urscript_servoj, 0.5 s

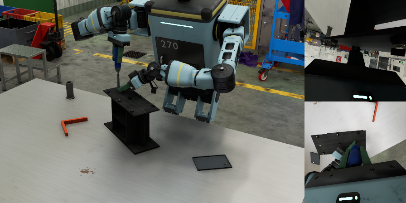R joints 97 36 -61 121 88 -116 101, 400 -162 354, 13 -5 -99, -35 -94 0, 29. L joints 84 18 -92 110 42 -36 -149, 394 -149 205, 22 -80 -55, 97 26 0, 2. Torso joints 481. Base. Camera 1841 858 966, -78 -45 -42, -50 86 1
servoj([1.6898, 0.6283, -1.0577, 2.1086, 1.5292, -2.0257, 1.7688]) # right
rq_move(187) # right
servoj([1.4657, 0.3122, -1.6089, 1.9164, 0.7282, -0.6303, -2.6034]) # left
rq_move(251) # left
set_torso([0.481])
set_base([0.000, 0.000, 0.0000])

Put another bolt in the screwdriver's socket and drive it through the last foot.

servoj([1.6872, 0.6300, -1.0581, 2.1119, 1.5269, -2.0232, 1.7687]) # right
rq_move(254) # right
servoj([1.4654, 0.3084, -1.6144, 1.9082, 0.7313, -0.6345, -2.6051]) # left
rq_move(249) # left
